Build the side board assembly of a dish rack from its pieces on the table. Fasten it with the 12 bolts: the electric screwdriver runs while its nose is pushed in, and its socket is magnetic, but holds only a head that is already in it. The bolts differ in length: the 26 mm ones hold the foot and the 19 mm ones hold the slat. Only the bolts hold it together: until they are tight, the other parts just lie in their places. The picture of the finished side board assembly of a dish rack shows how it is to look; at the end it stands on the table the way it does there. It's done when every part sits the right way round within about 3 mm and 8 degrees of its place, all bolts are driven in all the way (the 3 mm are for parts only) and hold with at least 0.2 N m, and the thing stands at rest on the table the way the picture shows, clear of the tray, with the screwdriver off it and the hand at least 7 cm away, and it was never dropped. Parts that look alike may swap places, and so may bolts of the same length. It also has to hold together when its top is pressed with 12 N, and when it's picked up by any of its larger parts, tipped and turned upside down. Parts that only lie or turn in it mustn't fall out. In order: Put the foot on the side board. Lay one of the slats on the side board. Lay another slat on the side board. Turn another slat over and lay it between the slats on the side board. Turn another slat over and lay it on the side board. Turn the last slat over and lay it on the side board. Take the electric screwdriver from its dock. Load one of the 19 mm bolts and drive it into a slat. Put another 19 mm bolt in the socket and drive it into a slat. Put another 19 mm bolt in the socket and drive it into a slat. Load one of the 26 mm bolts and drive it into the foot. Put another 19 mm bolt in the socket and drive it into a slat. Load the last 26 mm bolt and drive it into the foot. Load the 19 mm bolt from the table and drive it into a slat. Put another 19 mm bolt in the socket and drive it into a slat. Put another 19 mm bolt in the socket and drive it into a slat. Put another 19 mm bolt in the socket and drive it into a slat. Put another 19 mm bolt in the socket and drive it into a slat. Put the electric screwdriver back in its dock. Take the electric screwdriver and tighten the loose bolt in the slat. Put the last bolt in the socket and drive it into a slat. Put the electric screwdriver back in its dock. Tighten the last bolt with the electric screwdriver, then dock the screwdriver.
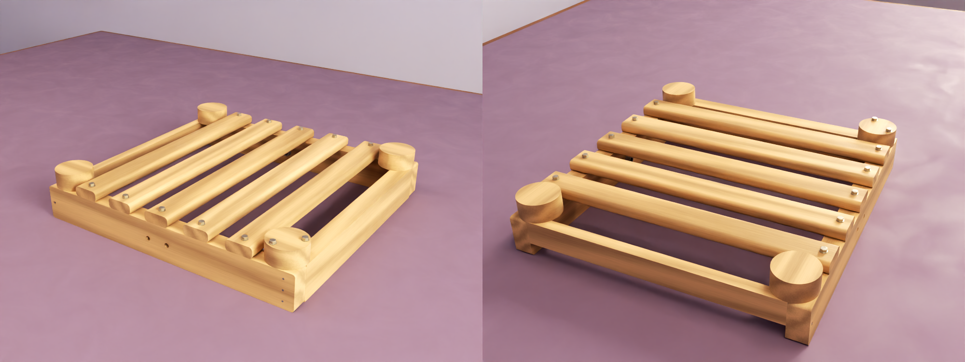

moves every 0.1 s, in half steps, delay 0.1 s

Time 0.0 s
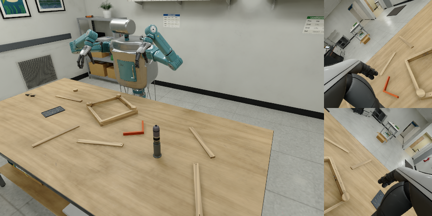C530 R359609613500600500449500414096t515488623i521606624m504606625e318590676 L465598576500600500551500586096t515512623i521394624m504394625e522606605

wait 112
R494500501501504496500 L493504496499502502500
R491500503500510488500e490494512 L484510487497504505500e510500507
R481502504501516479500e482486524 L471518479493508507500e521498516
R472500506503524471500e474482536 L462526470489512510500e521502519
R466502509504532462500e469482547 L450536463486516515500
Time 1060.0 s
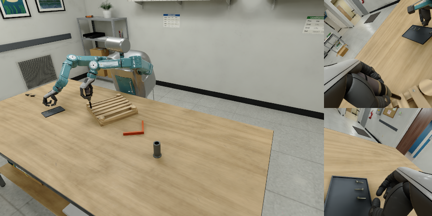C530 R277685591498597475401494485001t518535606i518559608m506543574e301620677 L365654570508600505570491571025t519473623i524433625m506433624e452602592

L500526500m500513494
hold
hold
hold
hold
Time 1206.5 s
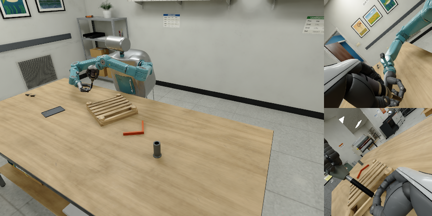C530 R351665629599516500496521402000t518540606i519552608m507545562e289647724 L360638623472595516592532475025t518473624i524433624m506433624e461619585

L498496503507484497500
L501498503493516503500
L502500501482544510500t502468487
L503500499478558515500
L502500501477560514500
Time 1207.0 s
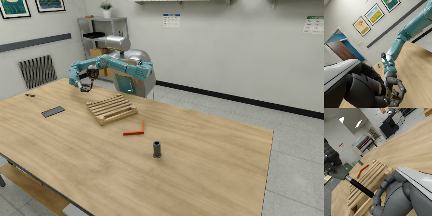C530 R351665629599516500496521402000t518540606i519552608m507545562e289647724 L360638623471594516589533467025t518473624i524433624m506433624e461618585

L501498503477560514500
L502498501477560514500
L503496499483542511500
L504490498492518505500
L504484498
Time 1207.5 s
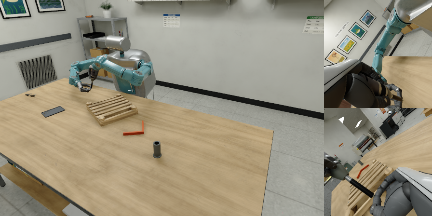C530 R351665629599516500496521402000t518540606i519552608m507545562e289647724 L361637623467593513560532426025t518473624i524433624m506433624e453627585

L505484496e504484501
L508482495
L508478495
L505476496
L502476497t503468487
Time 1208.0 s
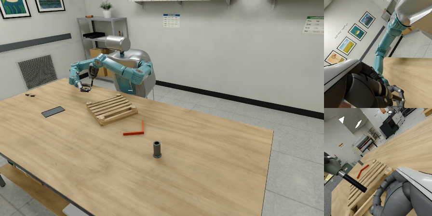C530 R351665629599516500496521402000t518540606i519552608m507545562e289647724 L362633622467594513560531426025t518473624i524433624m506433624e454625585

L501482498
hold
hold
hold
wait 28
Ri500496497
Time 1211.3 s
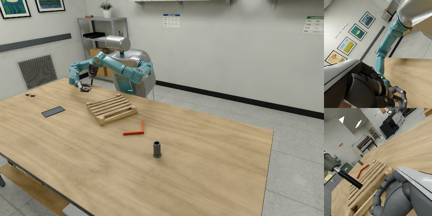C530 R351665629599516500496521402000t518540606i519552608m507545562e289647724 L362630622467594513560531426025t519473624i524433624m506433624e453623586

hold
Ri501496497
hold
hold
hold
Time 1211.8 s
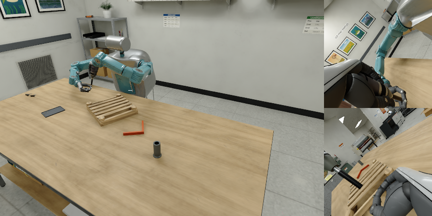C530 R351665629599516500496521402000t518540606i519552608m507545562e289647724 L362630622467594513560531426025t519473624i524433624m506433624e453623586

hold
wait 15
Lt503468487
hold
hold
Lt502468487
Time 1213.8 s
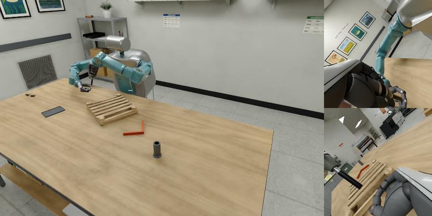C530 R351665629599516500496521402000t518540606i519552608m507545562e289647724 L362630622467594513560531426025t519473624i524433624m506433624e453623586

L500500500
L498510503
L497518505
L495520504
L496518502
L496516502
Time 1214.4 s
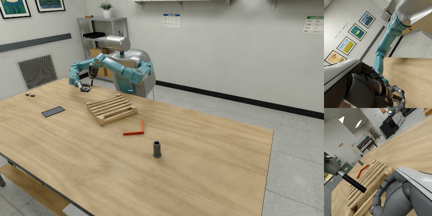C530 R351665629599516500496521402000t518540606i519552608m507545562e289647724 L361634623467594513560531426025t519473624i524433624m506433624e453625585

L496512502
L495508504
L497506505
L498504503
L499502502
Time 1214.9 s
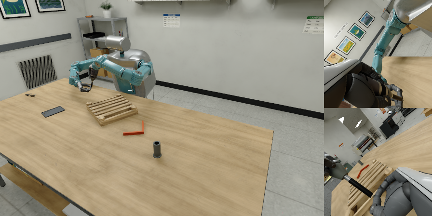C530 R351665629599516500496521402000t518540606i519552608m507545562e289647724 L360637624467594513560531426025t519473624i524433624m506433624e453627585

hold
Lt501468487
hold
hold
hold
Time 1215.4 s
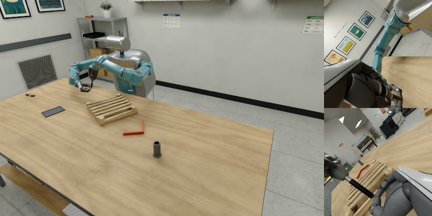C530 R351665629599516500496521402000t518540606i519552608m507545562e289647724 L360638624467594513560531426025t519473624i524433624m506433624e452627585

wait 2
L500500500500502500500
L500500500492520505500
L502500501482544510500e467504507
L501502503477558514500
L501500503477562514500
L502502501477562514500e449492517
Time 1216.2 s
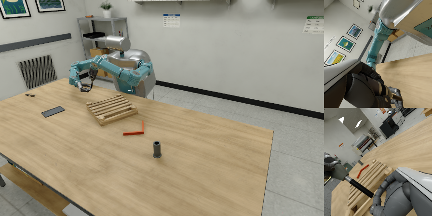C530 R351665629599516500496521402000t518540606i519552608m507545562e289647724 L360638624465593512536526410025t519473624i524433624m506433624e447628587

L502502501477560514500i497517494
L500502500483540508500
L498500499
L499500497505484496500
L497500498517456489500
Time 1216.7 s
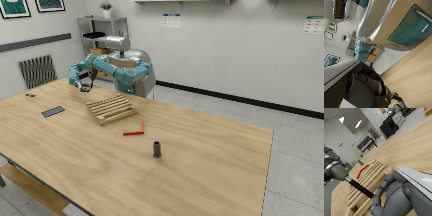C530 R351665629599516500496521402000t518540606i519553608m507545562e289647724 L360638624462591513496512401025t519473624i523433624m506433624e437627590

L497500501523442486500e547506483
L498500503523440486500
L499500504523440486500
L501502503523438486500
L500502500523438486500e552484491
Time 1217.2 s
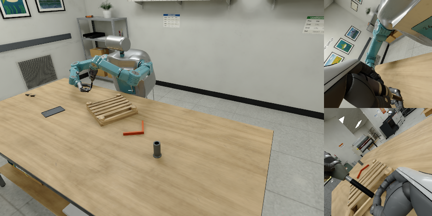C530 R351665629599516500496521402000t517540606i519553608m507545562e289647724 L360638624466593512544527414025t519473624i523433624m506433624e448628586

Ri501495497 L503500499525440488500
L501500498526440486500
L499502497524440485500e538458501
Rt501503499 L498500499524440485500
L498500499523440486500
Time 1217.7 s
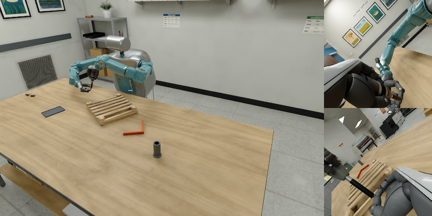C530 R351665629599516500496521402000t518540606i519553608m507545562e289647724 L360638623470594515585534459025t519473624i523433624m506433624e460621585

L498500499515458491500
L499500502
L501500503493516503500
L501500503483544508500
L501502503478558512500
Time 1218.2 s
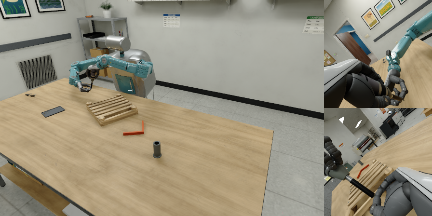C530 R351665629599516500497521402000t518540606i519552608m507545562e289647724 L360638624471594516593532484025t519473624i523433624m506433624e463615586

L502502501477562514500
L502500501477562514500
Rt501504498 L500500500477560514500e458528501
L500498500485542509500
L502496501493518503500
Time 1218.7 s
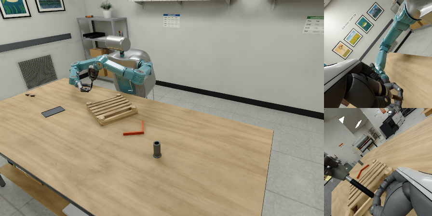C530 R351665629599516500496521402000t518539607i519552607m507545562e289647724 L360638624467594513566533432025t519473624i523433624m506433624e455626585

Rt501503498i500497498m500499501 L503490499
Rm500499502 L504486498498500499500
R500502500t500504498i500497499 L505482496
Rt500504498 L508478495
Rm500501499 L506472494
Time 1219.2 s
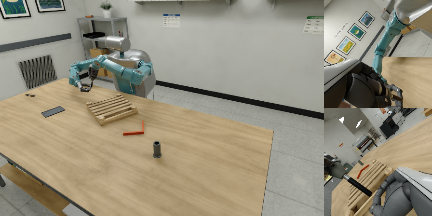C530 R351665629599516500496521402000t518540606i519551607m507544564e289647724 L361636623467594513560531426025t519473624i523433624m506433624e453625585

Rt500504498 L503472495
L501480498
hold
hold
hold
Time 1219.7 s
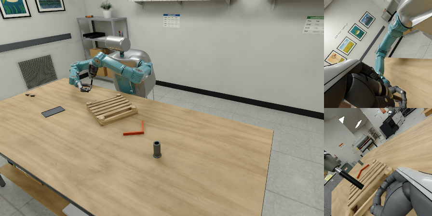C530 R351665629599516500496521402000t518541606i519551607m507545563e289647724 L362631622467594513560531426025t519473624i523433624m506433624e453623585

Lt501468487
hold
hold
hold
hold
hold
hold
hold
hold
hold
hold
hold
hold
hold
hold
hold
hold
hold
hold
hold
hold
hold
hold
hold
hold
hold
hold
hold
hold
hold
hold
hold
hold
hold
hold
hold
hold
hold
hold
hold
hold
hold
hold
hold
hold
hold
hold
Li498516494
hold
hold
hold
hold
hold
hold
hold
hold
hold
hold
hold
hold
hold
hold
hold
hold
hold
hold
hold
hold
hold
hold
hold
hold
hold
hold
Li498516495
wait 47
Lt501467486
hold
hold
hold
hold
hold
hold
hold
hold
hold
hold
hold
hold
hold
hold
hold
hold
hold
hold
hold
hold
hold
hold
hold
hold
hold
hold
hold
hold
hold
hold
hold
hold
hold
hold
hold
Lt502467486
hold
hold
hold
hold
hold
hold
hold
hold
hold
hold
hold
hold
hold
hold
hold
hold
hold
hold
hold
hold
hold
hold
hold
hold
hold
hold
hold
hold
hold
hold
hold
hold
hold
hold
hold
hold
hold
hold
hold
hold
hold
hold
Li497516495
hold
hold
hold
hold
hold
hold
hold
Lt501468486
hold
hold
hold
hold
hold
hold
hold
hold
hold
hold
hold
hold
hold
hold
hold
hold
hold
hold
hold
hold
hold
hold
hold
Lt500468487
hold
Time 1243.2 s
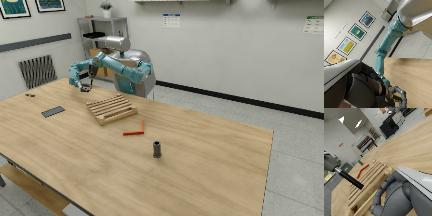C530 R351665629599516500496521402000t518541606i519551607m507545563e289647724 L362631622467594513560531426025t519473624i523433624m506433624e453623585

hold
hold
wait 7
R496500499 L501494498
R490500501t500503499i500498499 L505492496
R483500501498498503500t500504498i501497499 L511488490501496498500
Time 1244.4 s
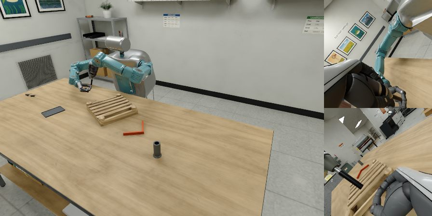C530 R351665629599516500496521402000t518541606i519551607m507545563e289647724 L362630622467594513560531426025t518473624i523433624m506433624e453623586

R480502501496496507500 L519486482501490496500
R482502498488492514500t500502498i500499499m500500502 L530484472501484491500e534480499
R488502497483486522500t500501499i500501500m500498507 L540484461503478488500
R496502495479478529500t500495500i499507501m500499508 L547486450504472486500
R506504494475472534500t500498501i499504501m499499508 L552492439504466483500e561480502
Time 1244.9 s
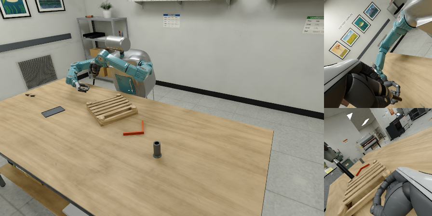C530 R346666629595529506502511401000t518541606i520552607m507544568e289647723 L369627615472596511571528436025t518473624i523433624m506433624e460620585

R510504492471468536500t500495500i499506500 L561498432500462481500
R513504494471464536500t500497500i499503500m500500502 L567502431501460479500
R513504494474460533500m500500501 L565510430501458479500
R512504493475458531500e505490446 L562516431499456480500e562488512
R510506495473458530500 L559518436498458482500
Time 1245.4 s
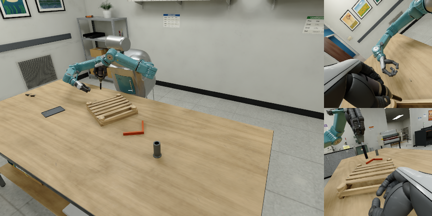C530 R348669628576560523534492406001t518535606i518558608m506543574e289647711 L386629596487599505593514467025t518473624i523433624m506433624e476616586

R512506496474456529500 L554518442497464483500
R512508496475456527500 L542518451497470486500
R514508497475454524500 L531516460497476491500
R514508497474452521500 L523510472497482493500
R512508496477450521500e518488447 L515506481497488493500t501468486
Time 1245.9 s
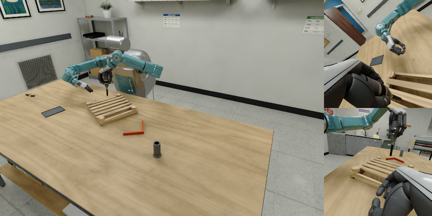C530 R351672628547583531571485431001t518535606i518558608m506543574e292645697 L398634583498600500600502495025t518473624i523433624m506433624e487615588

R512508496478450519500 L507502490498494496500
R512508496477450516500 Li499516495
R513508499478448515500
R510510499481446514500
R510512499483446511500 Li497515495
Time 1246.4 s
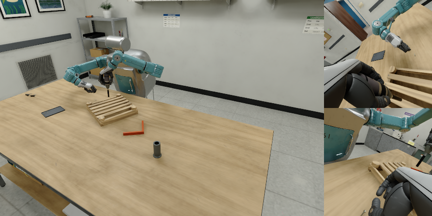C530 R353674627519594528596488475001t518535606i518558608m506543574e298643684 L400635581500600499600500499025t518473624i525433624m506433624e488615589

R510512499485446509500e528490456
R512510500486444507500
R512510500487444506500 Lt502468486
R510512499490444505500
R508512498492444505500 Lm500514493
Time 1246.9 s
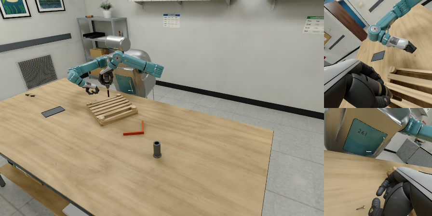C530 R355678626500598519596495527001t518535606i518558608m506543574e306642672 L400635581500600499600500499025t518473624i524433624m506433624e488615589

R508516498493448503500e533490464
R508522498494454501500e526482471
R506528499497468501500 L500498500
R504530501499480502500
R502526501500490500500
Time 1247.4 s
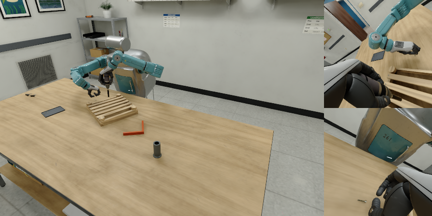C530 R356684625492599513578498562001t518535606i518558608m506543574e313640664 L400635581500600499600500499025t518473623i524433624m506433623e488615589

R502518501500496500500
R500510500
hold
hold
hold
R500500500
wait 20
Lt503468487
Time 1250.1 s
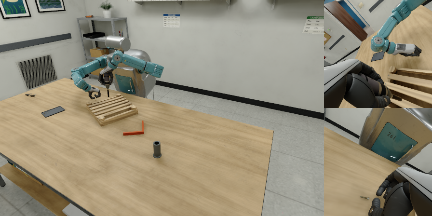C530 R356687625491599513576498564001t518535606i518558608m506543574e314642663 L400635581500600499600500499025t518473623i524433624m506433623e488615589

hold
hold
hold
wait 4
Lm499514494
Lt501468486
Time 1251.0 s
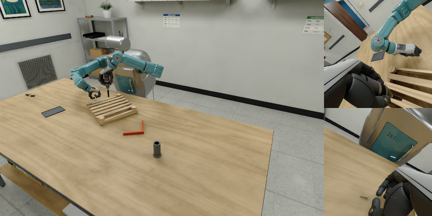C530 R356687625491599513576498564001t518535606i518558608m506543574e314642663 L400635581500600499600500499025t519473624i524432624m506433623e488615589

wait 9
Li498516495
hold
Lt501468487
hold
hold
hold
hold
hold
hold
Lt500468487
R498502503
R495504508
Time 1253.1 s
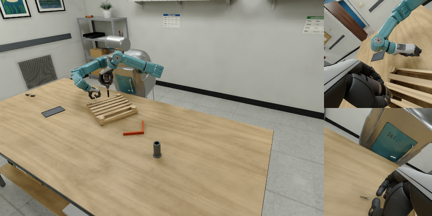C530 R356687625491599513576498564001t518535606i518558608m506543574e314642663 L400635581500600499600500499025t519473623i524433624m505433623e488615589

R490510512e487498513
R486514515500502500500
R486516515
R491518511
R496518507
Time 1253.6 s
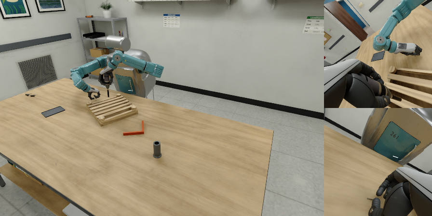C530 R353690629491599513577498564001t518535606i518558608m506543574e311643666 L400635581500600499600500499025t518473623i524433624m505433623e488615589

R498516503
R499514502
R498510499
R498508499
hold
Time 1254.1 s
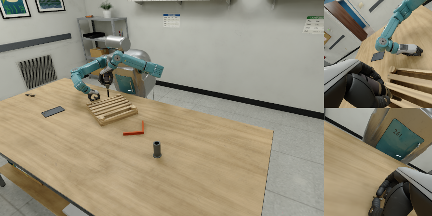C530 R353694629491599513577498564000t518535606i518558608m506543574e311645667 L400635581500600499600500499025t518473623i524433624m505433623e488615589

hold
R500504500
Rt499499501
hold
hold
Rt499499502
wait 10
Rt499498502
hold
Rt498498502 Lm501514494
hold
hold
hold
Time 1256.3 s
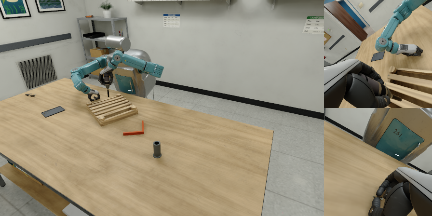C530 R353694629491599513577498564000t518536606i518559608m506543574e311645667 L400635581500600499600500499025t518473624i524433624m506433623e488615589

Rt499497502 Lt502468486
hold
hold
hold
Ri500501501
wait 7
Rt498496502i499501500
hold
hold
hold
Rt500498501i500499500
Rt500501499i500497499m500500499
Rt501503498i501496498m500500497
Ri501496498
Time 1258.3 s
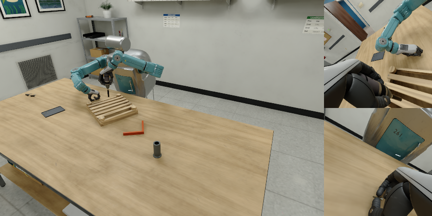C530 R353694629491599513577499564000t518536605i518557607m506543573e311645667 L400635581500600499600500499025t518473623i524433624m506433623e488615589

Ri500498499m500500497
Rt500501501i500500501m500500497
R500500500t500501501i500499501m500500497
Rt500502500i500498500m500500497
R500500500t500503499m500500497
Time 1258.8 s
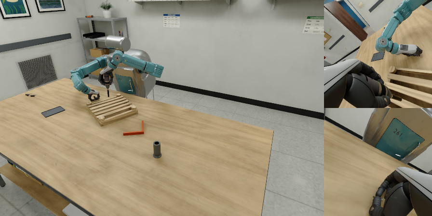C530 R353694629491599513577498564000t518538605i519554607m506543568e311645667 L400635581500600499600500499025t518473623i524433624m506433623e488615589

Ri501498499m500500497 Lt502468486
Rt500502500i500498500m500500497
Rt500502500m500501498
Ri500498499m500501498
R502496501t500503499i501497499m500501499
